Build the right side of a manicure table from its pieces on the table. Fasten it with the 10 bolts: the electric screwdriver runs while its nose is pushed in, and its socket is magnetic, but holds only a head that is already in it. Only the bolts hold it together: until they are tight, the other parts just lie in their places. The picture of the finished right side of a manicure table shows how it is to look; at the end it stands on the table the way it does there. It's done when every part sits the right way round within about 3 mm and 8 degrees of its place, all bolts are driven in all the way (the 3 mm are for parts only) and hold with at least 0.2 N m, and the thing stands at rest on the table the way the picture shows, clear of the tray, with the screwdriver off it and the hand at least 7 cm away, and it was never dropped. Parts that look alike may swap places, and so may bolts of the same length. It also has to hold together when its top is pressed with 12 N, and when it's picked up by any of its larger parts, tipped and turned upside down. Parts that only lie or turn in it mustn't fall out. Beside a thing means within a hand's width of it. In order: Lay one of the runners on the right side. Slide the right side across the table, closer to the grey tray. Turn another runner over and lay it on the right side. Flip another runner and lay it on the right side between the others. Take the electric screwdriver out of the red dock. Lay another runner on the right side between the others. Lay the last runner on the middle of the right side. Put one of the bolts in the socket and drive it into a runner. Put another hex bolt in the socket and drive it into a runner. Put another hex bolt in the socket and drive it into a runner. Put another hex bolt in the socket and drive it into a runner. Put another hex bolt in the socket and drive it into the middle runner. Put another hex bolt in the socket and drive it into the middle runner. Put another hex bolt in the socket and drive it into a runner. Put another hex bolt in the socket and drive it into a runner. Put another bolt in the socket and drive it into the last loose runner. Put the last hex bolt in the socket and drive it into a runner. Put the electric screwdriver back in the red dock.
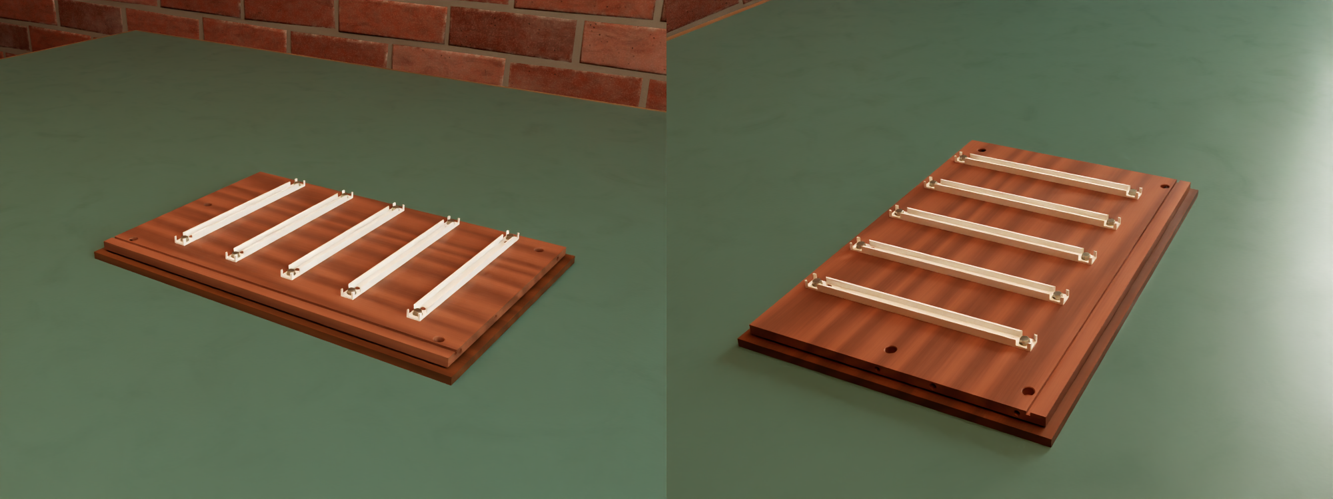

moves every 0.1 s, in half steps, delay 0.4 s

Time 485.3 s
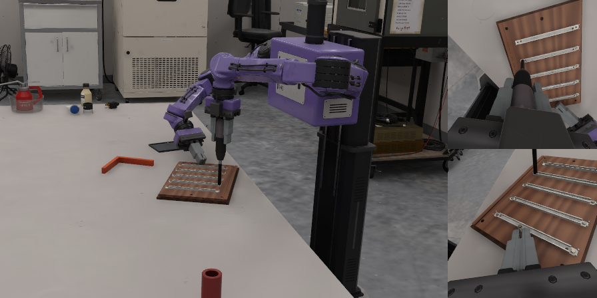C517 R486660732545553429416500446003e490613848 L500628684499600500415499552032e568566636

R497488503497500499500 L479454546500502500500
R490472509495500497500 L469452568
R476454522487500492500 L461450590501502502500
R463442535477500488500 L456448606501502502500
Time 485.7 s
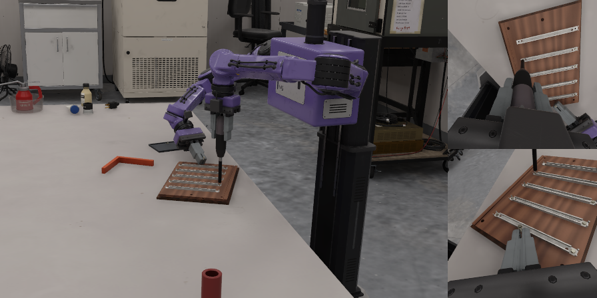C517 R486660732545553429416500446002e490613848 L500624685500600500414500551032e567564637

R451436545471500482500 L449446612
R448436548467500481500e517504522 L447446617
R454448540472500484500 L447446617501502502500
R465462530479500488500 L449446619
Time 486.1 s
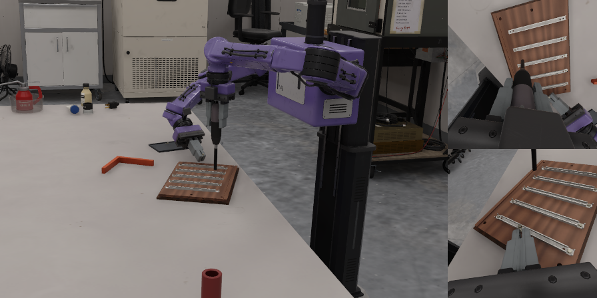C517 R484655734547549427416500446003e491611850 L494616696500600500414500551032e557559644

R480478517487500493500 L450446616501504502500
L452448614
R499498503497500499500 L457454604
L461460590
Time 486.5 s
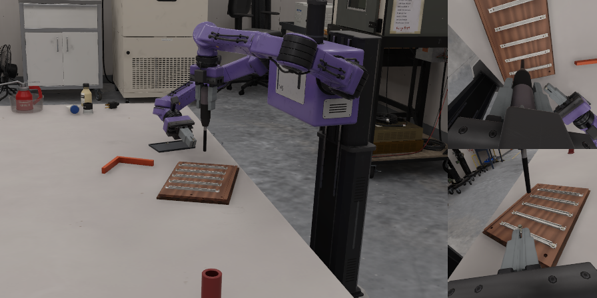C517 R475645741551532420416500446003e493612854 L485607716500600500415500552032e543553659

L472470565
L482480541
L490488520
hold
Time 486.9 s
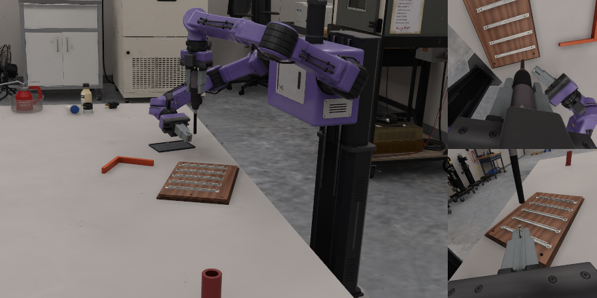C517 R474643742551527419416499446003e493612854 L477599734500600500415500553032e534549676

hold
hold
hold
hold
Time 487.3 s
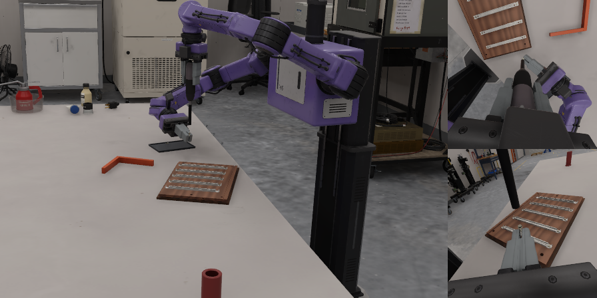C517 R474643742551527419416500446003e493612854 L474596742500600500415500553032e532548682

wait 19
L502500499
L502506499
L502514499
L504522501
L504526501
L504528501
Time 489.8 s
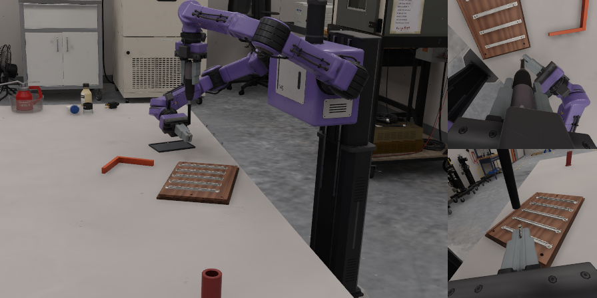C517 R474643742551527419416500446003e493612854 L474596742500600500415499553032e532549682

L502526499
L502520499
R500498500 L499514498
L499510498
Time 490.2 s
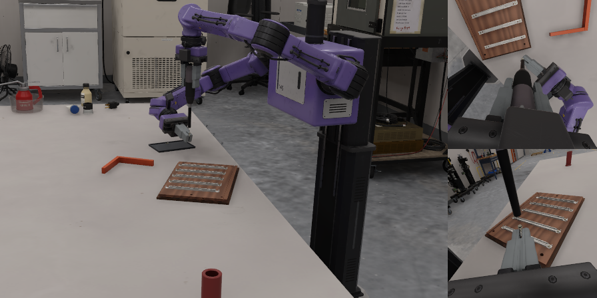C517 R474643742551527419416500446003e493612854 L474600742499600500415499553032e532551681

L502508499
L502504499
R502498499495500497500
R503498497487500492500
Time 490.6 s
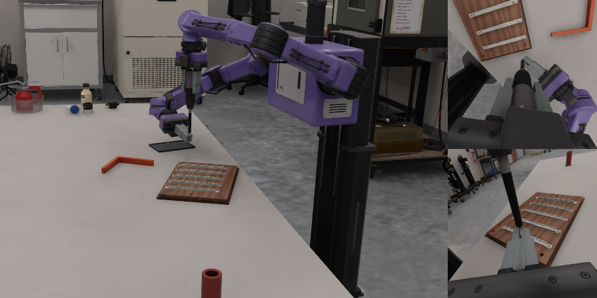C517 R474643742551527419416500446003e493612854 L474604742500600500415499553032e531552680

R503498497477500486500
R503498497471500482500 L500500500
R503498497471500482500
R505498494471500482500e514540479
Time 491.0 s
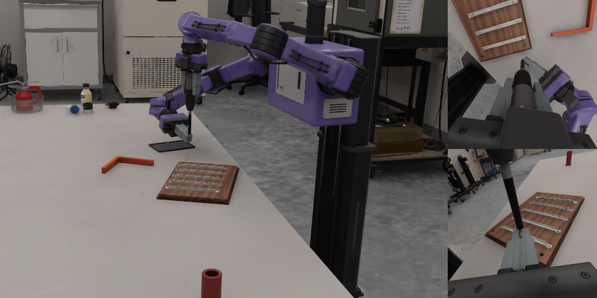C517 R474643742552526418416500446003e494612854 L474605742499600500415499553032e531553680

R503498495472500484500
R503498495472500484500
R501498497477500486500
R501498497
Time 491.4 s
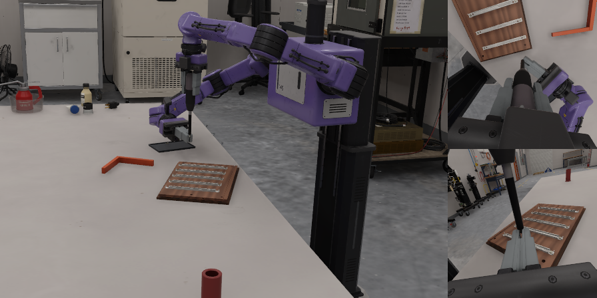C517 R474643742553508416416500446003e495618851 L474605742500600500415500553032e531553680

R500498500500500500500 L500502500
R501500502516500510500 L500506500
R501500502521500512500 L500508500
R501498502 L502506499
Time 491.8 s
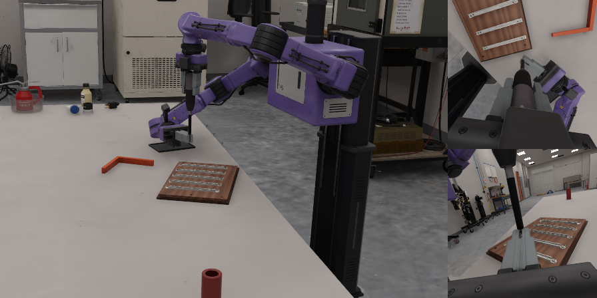C517 R474643741553490416416500446003e497623848 L474605742500600500415500553032e531553680

hold
L504504499
R500496500 L504504501
L503504503
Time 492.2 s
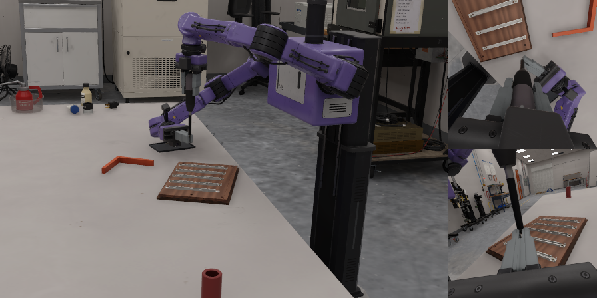C517 R474643741553499416415500447003e496620850 L474606742500600500415500553032e531553680

L501504504
L499504503
hold
L497504499
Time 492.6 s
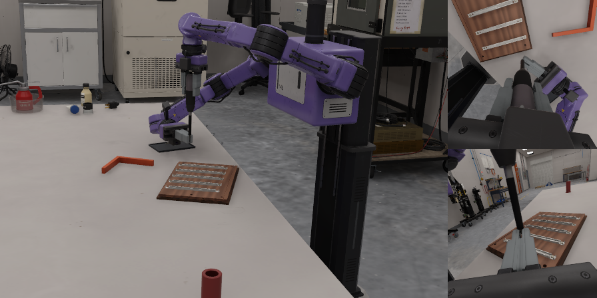C517 R474643741554501416416500446003e496619850 L474606741499600501415499553032e531553679

L499504498
hold
L501502497
L502496499
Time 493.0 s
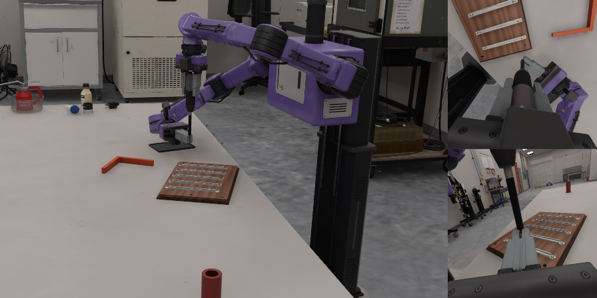C517 R474643742554501416416500446003e496619850 L474606742500600500415500553032e531553680

L503494501
hold
hold
R500500500500500500500
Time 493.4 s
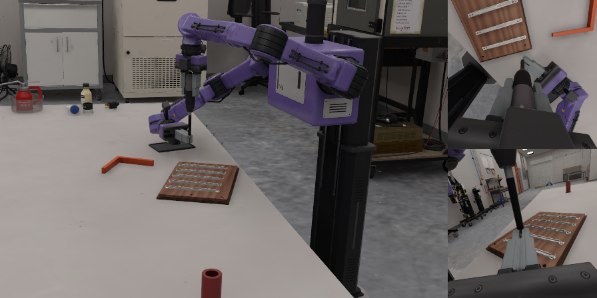C517 R474643742554501416416500446003e496619850 L474606742500600501415500553032e531553679

hold
hold
R502498499
hold
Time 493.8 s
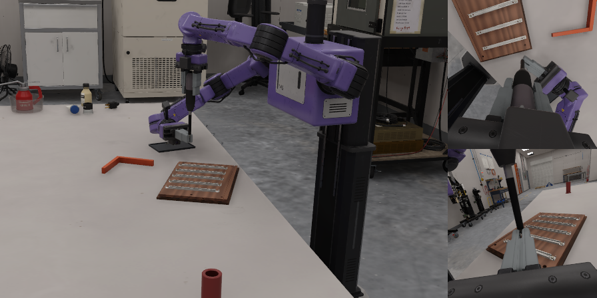C517 R474643742554500416416500446003e496619850 L474605742499600500415499553032e531553680

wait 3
R500500500500500500515
R500500500500500500507
L500498500
R502500499500500500497
hold
R503500501500500500497
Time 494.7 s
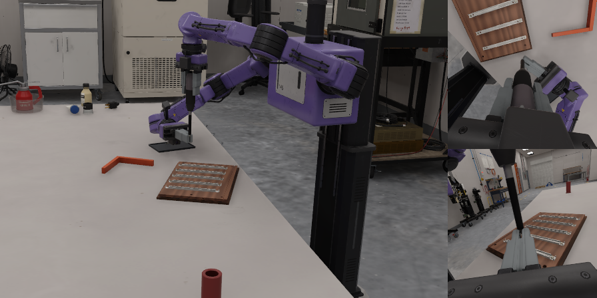C517 R474643741554500416416500446017e496619850 L474605742500600500415500553032e531553680

hold
L502496499
R499500503
R492502513 L506494492
